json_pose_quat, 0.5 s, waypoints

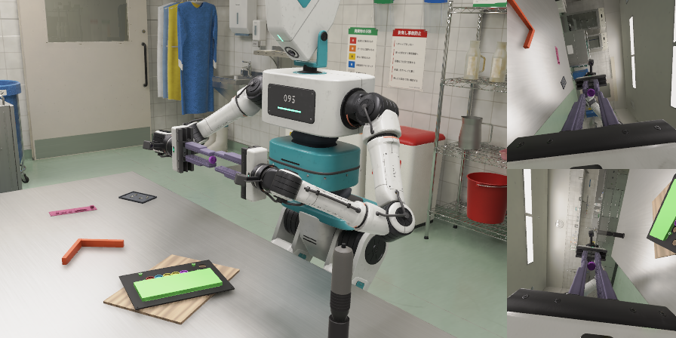R 420 -13 1028, 0 100 0, 0 0 -100, 20. L 415 29 1028, 0 -100 0, 0 0 100, 29. Base. Camera 1228 1176 1400, -60 -75 -27, -78 62 1
{"right": {"position": [0.420, -0.013, 1.028], "rotation": [0.708, -0.707, 0.001, 0.001], "gripper": 0.020}, "left": {"position": [0.415, 0.029, 1.028], "rotation": [0.707, 0.707, -0.001, 0.000], "gripper": 0.029}, "base": [0.000, 0.000, 0.000]}

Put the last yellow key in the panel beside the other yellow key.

{"right": {"rotation": [0.707, -0.707, 0.001, 0.001], "gripper": 0.014}, "left": {"position": [0.415, 0.011, 1.028], "rotation": [0.707, 0.707, 0.000, -0.001]}}
